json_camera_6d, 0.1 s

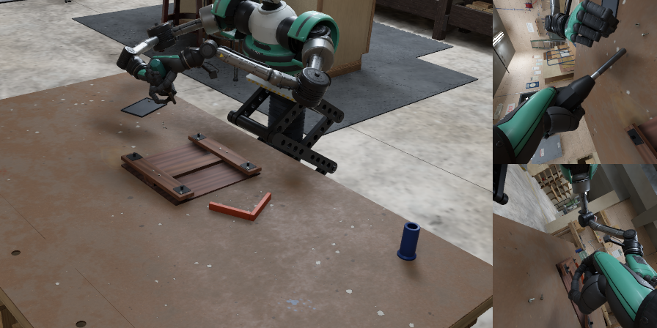R -270 -199 2205, 21 97 -14, 88 -25 -39, 0, tips 18 41 106, 19 51 107, 6 45 64, -10 42 57, -22 41 52. L -295 -222 1998, -59 78 -22, 72 37 -59, 0, tips 37 -65 102, 20 -35 71, 5 -34 71, -9 -29 68, -21 -28 67. Base. Camera 1714, 5 -88 -47
{"right": {"position": [-0.270, -0.199, 2.205], "rotation": [0.414, 0.038, 0.909, 0.885, -0.251, -0.393], "gripper": 0.000, "thumb": [0.018, 0.041, 0.106], "index": [0.019, 0.051, 0.107], "middle": [0.006, 0.045, 0.064], "ring": [-0.010, 0.042, 0.057], "little": [-0.022, 0.041, 0.052]}, "left": {"position": [-0.295, -0.222, 1.998], "rotation": [0.379, 0.502, 0.777, 0.717, 0.372, -0.590], "gripper": 0.000, "thumb": [0.037, -0.065, 0.102], "index": [0.020, -0.035, 0.071], "middle": [0.005, -0.034, 0.071], "ring": [-0.009, -0.029, 0.068], "little": [-0.021, -0.028, 0.067]}, "base": [0.000, 0.000, 0.000]}

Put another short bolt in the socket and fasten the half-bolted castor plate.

{"right": {"position": [-0.273, -0.198, 2.207], "rotation": [0.566, -0.031, 0.824, 0.808, -0.179, -0.562], "gripper": 0.000, "thumb": [0.018, 0.044, 0.104], "index": [0.020, 0.049, 0.106], "middle": [0.006, 0.045, 0.064], "ring": [-0.010, 0.042, 0.057], "little": [-0.021, 0.040, 0.053]}, "left": {"position": [-0.250, -0.225, 1.972], "rotation": [0.311, 0.585, 0.749, 0.821, 0.232, -0.522], "gripper": 0.000, "thumb": [0.034, -0.071, 0.098], "index": [0.021, -0.043, 0.052], "middle": [0.005, -0.045, 0.055], "ring": [-0.010, -0.040, 0.051], "little": [-0.023, -0.041, 0.047]}, "base": [0.000, 0.000, 0.000]}
